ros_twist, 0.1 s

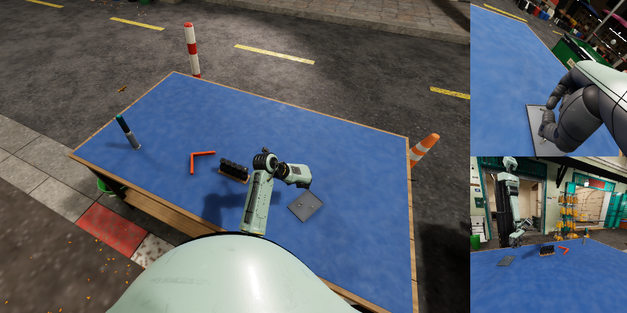R 519 -317 117, 3 -20 -98, -2 -98 20, 0, tips 22 45 129, 25 67 130, 8 52 86, -13 49 77. Base. Camera 104 -7 881, 61 -6 -79, -10 -100 0

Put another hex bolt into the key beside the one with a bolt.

twist: {linear: {x: 0.075, y: 0.114, z: 0.037}, angular: {x: -0.23, y: 0.48, z: 0.43}}
gripper: {position: 0.000}
thumb: {thumb_x: 0.000, thumb_y: 0.000, thumb_z: 0.000}
index: {index_x: 0.000, index_y: 0.000, index_z: 0.000}
middle: {middle_x: 0.000, middle_y: 0.000, middle_z: 0.000}
ring: {ring_x: 0.000, ring_y: 0.000, ring_z: 0.000}
cmd_vel: {linear: {x: 0.000, y: 0.000}, angular: {z: 0.00}}
